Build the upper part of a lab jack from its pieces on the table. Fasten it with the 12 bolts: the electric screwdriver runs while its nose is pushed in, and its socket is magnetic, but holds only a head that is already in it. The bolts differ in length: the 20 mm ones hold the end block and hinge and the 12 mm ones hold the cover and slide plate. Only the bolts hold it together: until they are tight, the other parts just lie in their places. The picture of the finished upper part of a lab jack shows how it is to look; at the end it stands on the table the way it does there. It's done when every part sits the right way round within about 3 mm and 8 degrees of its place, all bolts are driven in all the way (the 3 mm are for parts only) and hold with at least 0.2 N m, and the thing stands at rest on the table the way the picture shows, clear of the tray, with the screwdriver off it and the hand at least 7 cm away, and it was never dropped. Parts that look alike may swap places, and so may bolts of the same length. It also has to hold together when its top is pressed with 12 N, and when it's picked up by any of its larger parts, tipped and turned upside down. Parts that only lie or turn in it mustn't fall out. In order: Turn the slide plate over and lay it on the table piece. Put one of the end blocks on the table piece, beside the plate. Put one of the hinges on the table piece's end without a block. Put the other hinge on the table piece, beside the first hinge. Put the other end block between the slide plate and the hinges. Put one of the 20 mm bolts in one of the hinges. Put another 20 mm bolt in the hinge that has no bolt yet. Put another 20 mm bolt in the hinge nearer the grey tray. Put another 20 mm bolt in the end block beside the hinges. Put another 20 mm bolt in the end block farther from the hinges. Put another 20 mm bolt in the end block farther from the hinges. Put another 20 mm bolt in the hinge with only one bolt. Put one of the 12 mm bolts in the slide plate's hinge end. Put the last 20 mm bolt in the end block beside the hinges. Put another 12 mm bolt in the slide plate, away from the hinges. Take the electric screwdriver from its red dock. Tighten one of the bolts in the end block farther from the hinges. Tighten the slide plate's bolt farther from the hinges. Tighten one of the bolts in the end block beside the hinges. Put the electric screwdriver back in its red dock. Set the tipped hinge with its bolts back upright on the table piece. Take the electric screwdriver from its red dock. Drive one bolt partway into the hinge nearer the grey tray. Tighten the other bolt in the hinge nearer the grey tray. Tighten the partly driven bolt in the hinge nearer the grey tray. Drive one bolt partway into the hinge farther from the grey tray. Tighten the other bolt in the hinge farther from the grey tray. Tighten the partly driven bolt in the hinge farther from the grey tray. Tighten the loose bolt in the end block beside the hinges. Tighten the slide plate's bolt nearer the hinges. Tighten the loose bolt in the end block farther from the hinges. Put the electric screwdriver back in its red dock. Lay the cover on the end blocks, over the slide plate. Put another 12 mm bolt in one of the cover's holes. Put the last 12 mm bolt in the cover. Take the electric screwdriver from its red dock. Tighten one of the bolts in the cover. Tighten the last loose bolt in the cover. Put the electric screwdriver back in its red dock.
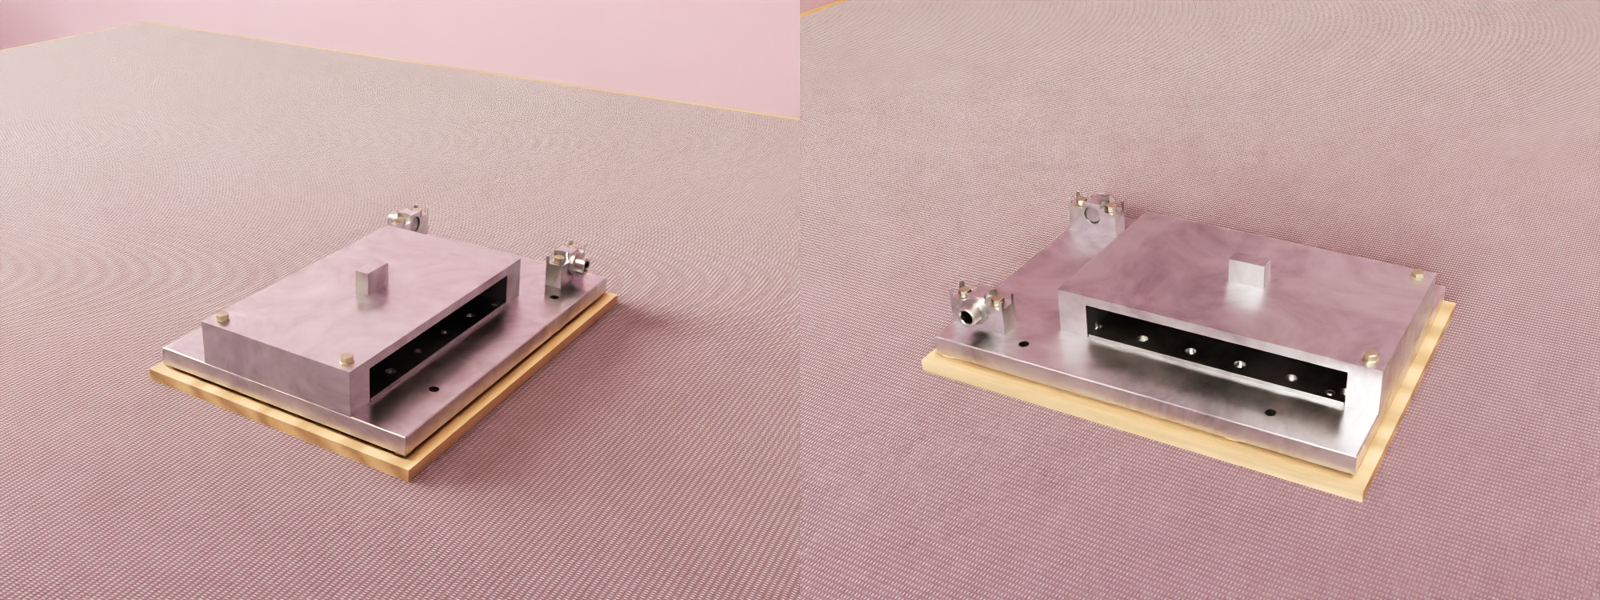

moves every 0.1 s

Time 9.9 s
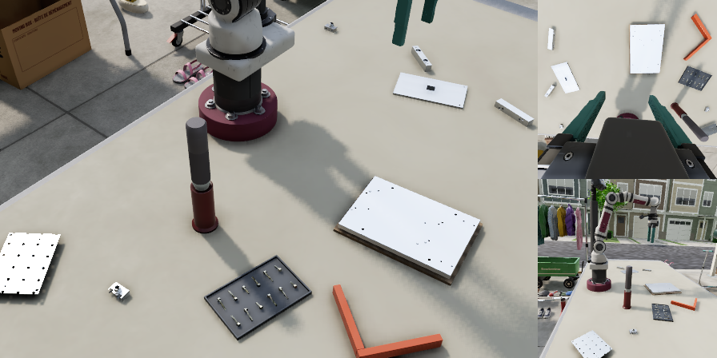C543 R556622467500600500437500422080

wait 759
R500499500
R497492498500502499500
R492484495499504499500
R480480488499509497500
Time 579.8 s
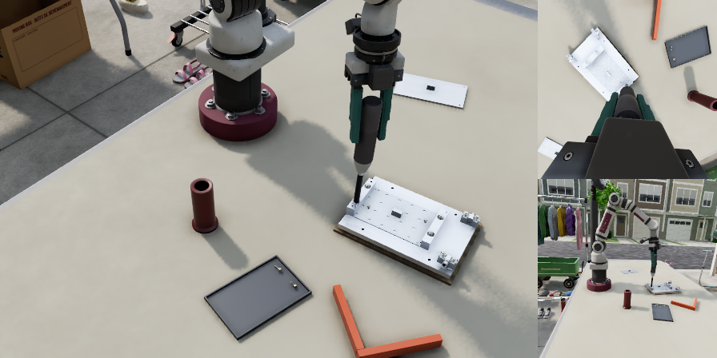C543 R540658444502599486402499480033

R500504500
R500504500
hold
hold
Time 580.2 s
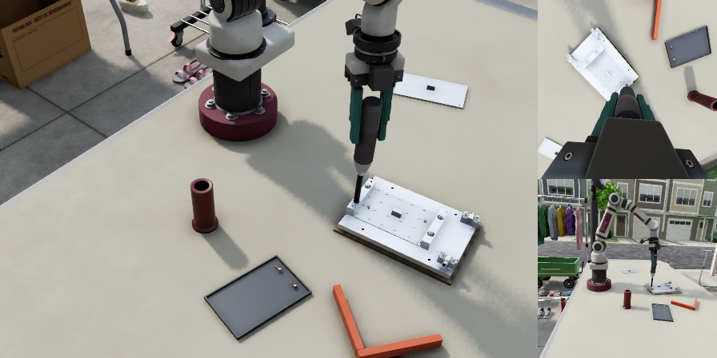C543 R540659444502599486402499480033

hold
hold
hold
R500504500
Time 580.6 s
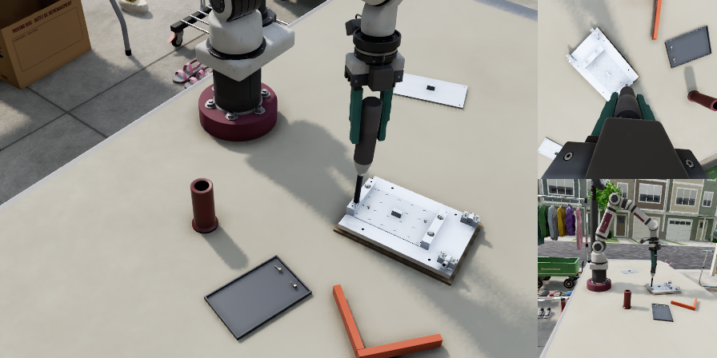C543 R540659444502599486402499480033

hold
hold
hold
hold
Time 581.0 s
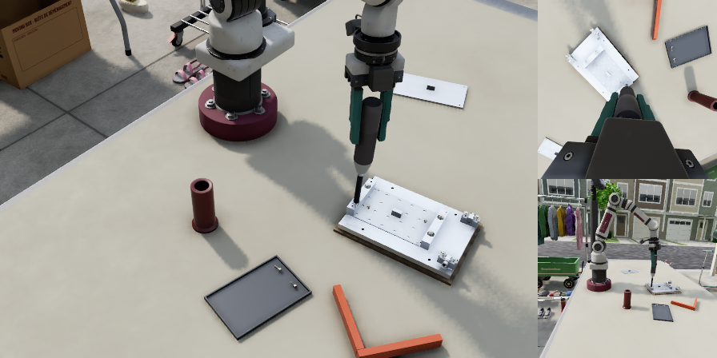C543 R540659444502599486402499480033

hold
hold
hold
hold
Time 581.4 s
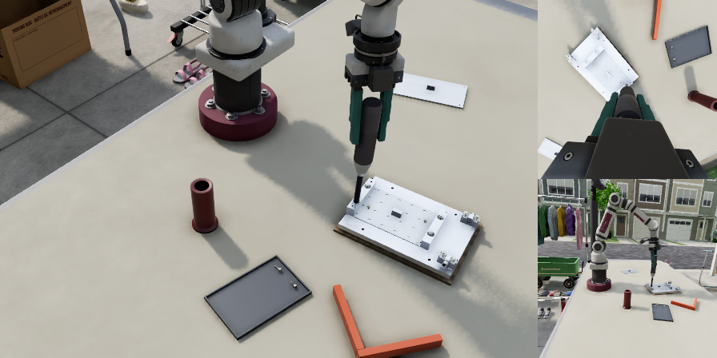C543 R540659444502599486402499480033

R499504500
hold
hold
hold
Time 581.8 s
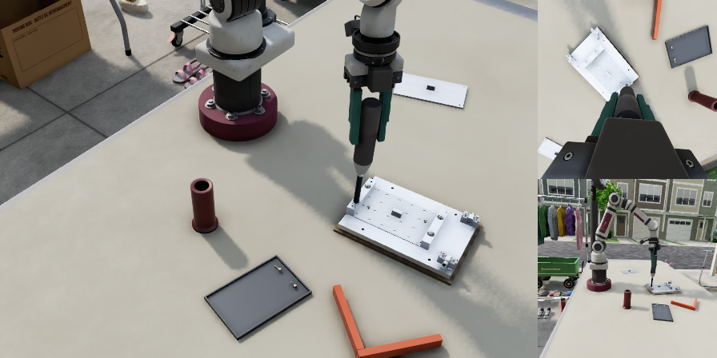C543 R540659444502599486402500480033

hold
hold
hold
hold
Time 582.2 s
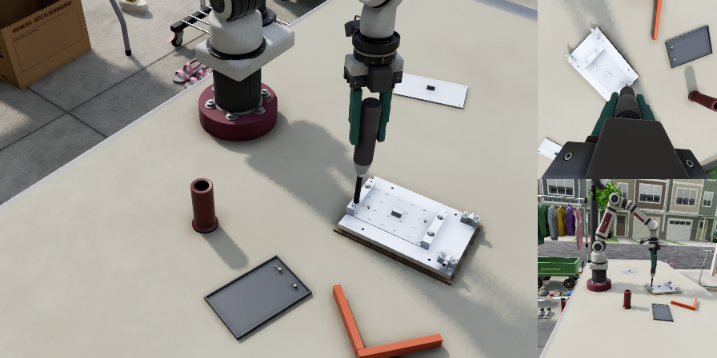C543 R540659444502599486402500480033

hold
hold
hold
hold
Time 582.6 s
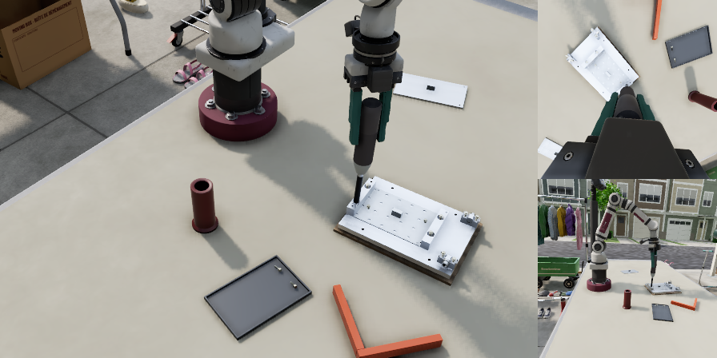C543 R540659444503599486402500480033

hold
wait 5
R500500500
R500497500
R500494500
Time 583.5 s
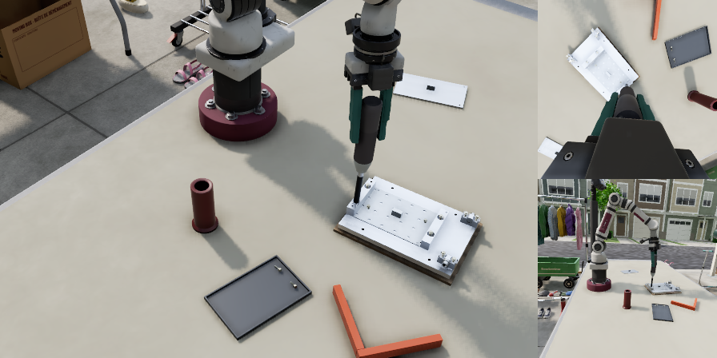C543 R540658444502599486402500480033

R500492500
R502488500
R504489500
R510496499
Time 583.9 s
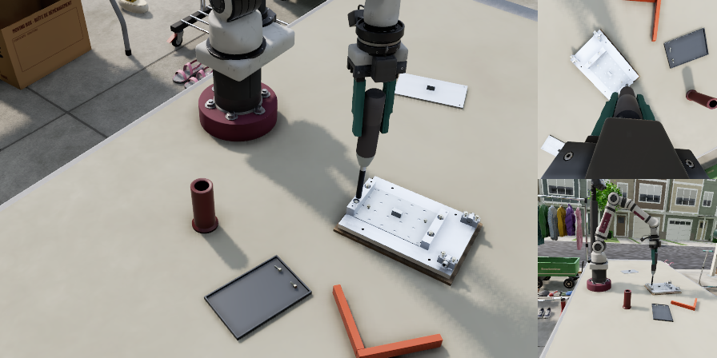C543 R541654444502599486402499480033

R515503499
R513507500
R507507500
R502504500
